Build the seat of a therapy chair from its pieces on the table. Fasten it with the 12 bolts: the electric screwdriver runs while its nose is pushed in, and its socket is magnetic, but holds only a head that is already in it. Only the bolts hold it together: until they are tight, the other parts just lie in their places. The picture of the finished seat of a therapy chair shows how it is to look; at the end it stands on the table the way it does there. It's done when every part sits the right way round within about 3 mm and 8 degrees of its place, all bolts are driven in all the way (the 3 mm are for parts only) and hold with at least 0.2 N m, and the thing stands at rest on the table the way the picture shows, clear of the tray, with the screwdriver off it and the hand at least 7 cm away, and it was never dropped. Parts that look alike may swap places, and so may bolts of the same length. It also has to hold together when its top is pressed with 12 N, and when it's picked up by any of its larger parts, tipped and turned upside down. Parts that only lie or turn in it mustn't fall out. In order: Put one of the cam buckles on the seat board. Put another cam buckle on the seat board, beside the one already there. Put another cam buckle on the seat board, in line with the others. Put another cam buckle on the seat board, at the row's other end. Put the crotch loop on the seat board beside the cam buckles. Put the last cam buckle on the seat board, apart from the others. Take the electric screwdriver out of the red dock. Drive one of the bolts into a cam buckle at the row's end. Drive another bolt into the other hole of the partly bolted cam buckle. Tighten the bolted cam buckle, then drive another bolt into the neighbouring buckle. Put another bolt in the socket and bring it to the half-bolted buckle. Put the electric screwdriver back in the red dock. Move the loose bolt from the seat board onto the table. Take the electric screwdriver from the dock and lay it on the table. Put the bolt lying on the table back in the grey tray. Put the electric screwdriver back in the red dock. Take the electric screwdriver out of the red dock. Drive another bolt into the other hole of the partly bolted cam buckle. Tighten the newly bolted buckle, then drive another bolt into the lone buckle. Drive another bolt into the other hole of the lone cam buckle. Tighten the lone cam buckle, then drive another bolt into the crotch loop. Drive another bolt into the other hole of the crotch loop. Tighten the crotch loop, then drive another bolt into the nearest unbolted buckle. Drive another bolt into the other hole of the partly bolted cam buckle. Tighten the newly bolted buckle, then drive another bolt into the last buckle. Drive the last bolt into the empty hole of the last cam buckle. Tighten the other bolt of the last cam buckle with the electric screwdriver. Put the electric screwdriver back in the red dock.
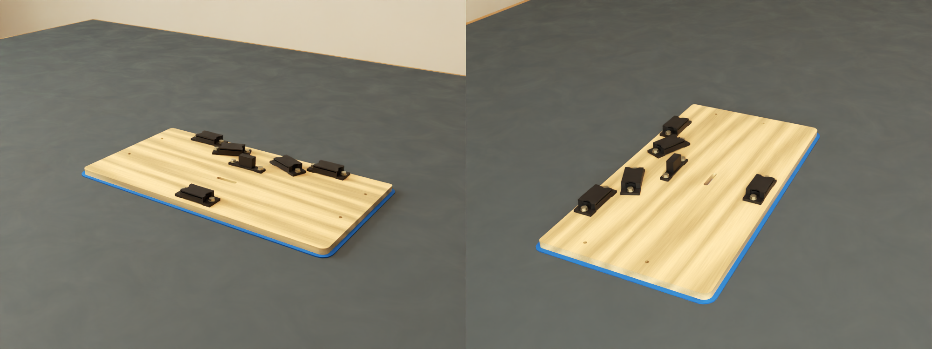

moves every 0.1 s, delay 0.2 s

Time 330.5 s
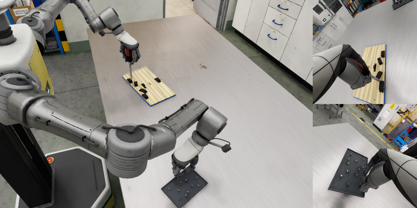C542 R527692365502600497411500454000t518539622i519563623m507547580r489544571e483613332 L465661510496600502407495538019t516468634i520432636m505433633r489454560e383595582

Lt496457479
Lt496457479
Lt496457479
Lt496457479
Lt496457479
Lt496457479
Lt496457479
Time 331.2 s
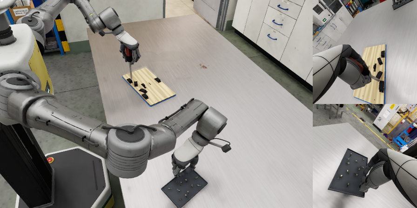C542 R527692365502600497411500454000t518539622i519563623m507547580r489544571e483613332 L465661510496600502407495538019t516468634i520432636m505433633r489454560e383595582

Lt496457479
Lt496457479
Lt496457479
Lt496457479
Lt496457479
Lt496457479
Lt496457479
Lt496457479
Lt496457479
Lt496457479
Lt496457479
Lt496457479
Lt496457479
Lt496457479
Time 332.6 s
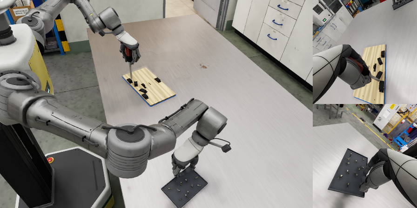C542 R527692365502600497411500454000t518539622i519563623m507547580r489544571e483613332 L465661510496600502407495538019t516468634i520432636m505433633r489454560e383595582

Lt496457479
Lt496457479
Lt496457479
Lt496457479
Lt496457479
Lt496457479
Lt496457479
Lt496457479
Lt496457479
Lt496457479
Lt496457479
Lt496457479
Lt496457479
Lt496457479
Lt496457479
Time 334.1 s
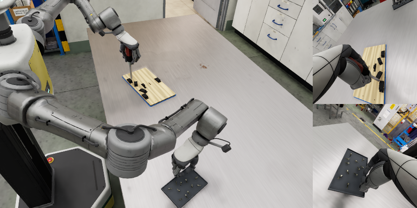C542 R527692365502600497411500454000t518539622i519563623m507547580r489544571e483613332 L465661510496600502407495538019t516468634i520432636m505433633r489454560e383595582

Lt496457479
Lt496457479
Lt496457479
Lt496457479
Lt496457479
Lt496457479
Lt496457479
Lt496457479
Lt496457479
Lt496457479
Lt496457479
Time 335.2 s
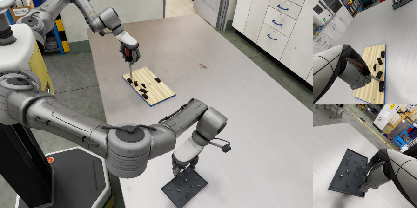C542 R527692365502600497411500454000t518539622i519563623m507547580r489544571e483613332 L465661510496600502407495538019t516468634i520432636m505433633r489454560e383595582

Lt496457479
Lt496457479
Lt496457479
R500500498 L498500499t496457479
R501503493 L497504498t496457479
R502506488 L496507497t496457479
R502508487 L497507498t496457479
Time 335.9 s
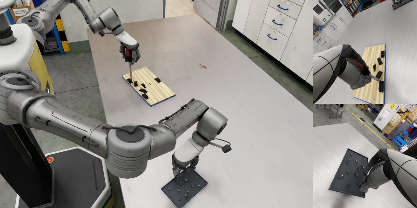C542 R528693364502600497411500454000t518539622i519563623m507547580r489544571e483613332 L465662510496600502407495538019t516468634i520432636m505433633r489454560e383596582

R502509490500500499500 L498506499t496457479
R501507495 L499504500t496457479
R499505499 L499501500t496457479
L496499501t496457479
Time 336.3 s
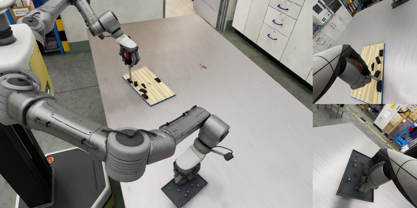C542 R529697359502600497411500454000t518539622i519563623m507547580r489544571e482615331 L464665510496600502407495538019t516468634i520432636m505433633r489454560e383598583

Ri500500501 Lt496457479
L500498500t496457479
L503499499t496457479
L500499500t496457479
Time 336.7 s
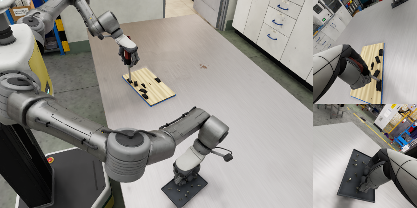C542 R529697359502600497411501454000t518539622i519562623m507547580r489544571e482616331 L464665510496600502407495538019t516468634i520432636m505433633r489454560e383598583

L497499500t496457479
L498499498t496457479
Ri499501501 L500499497t496457479
L498499499t496457479
